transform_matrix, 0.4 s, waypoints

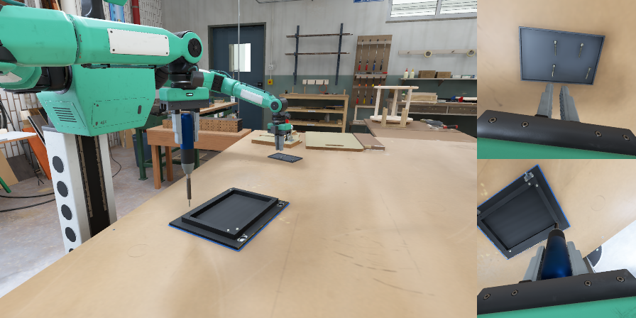R 487 -120 246, 0 0 -100, -42 -91 0, 34. L 492 615 60, 6 1 -100, 93 -35 5, 12. Base. Camera 913 -687 391, -43 86 -28, 90 44 0
right matrix: 0.907 -0.420 -0.001 0.487 -0.420 -0.907 0.000 -0.120 -0.001 0.000 -1.000 0.246; gripper: 0.034
left matrix: 0.353 0.934 0.061 0.492 0.935 -0.354 0.012 0.615 0.033 0.053 -0.998 0.060; gripper: 0.012
base: 0.000 0.000 0.000

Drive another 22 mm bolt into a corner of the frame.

right matrix: 0.907 -0.420 -0.003 0.486 -0.420 -0.907 -0.002 -0.120 -0.001 0.003 -1.000 0.237; gripper: 0.000
left matrix: 0.313 0.950 0.002 0.493 0.950 -0.313 0.000 0.633 0.001 0.002 -1.000 0.043
